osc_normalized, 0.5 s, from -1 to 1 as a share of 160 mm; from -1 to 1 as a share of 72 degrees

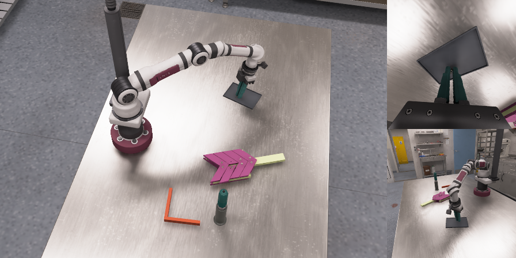R 406 308 17, -17 -12 -98, 58 -81 0, 6. Camera 445 -1022 1514, -11 59 -80, 98 19 1

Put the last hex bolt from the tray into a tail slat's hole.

[0.001, -0.139, 0.130, -0.023, 0.051, 0.240, 1.00]
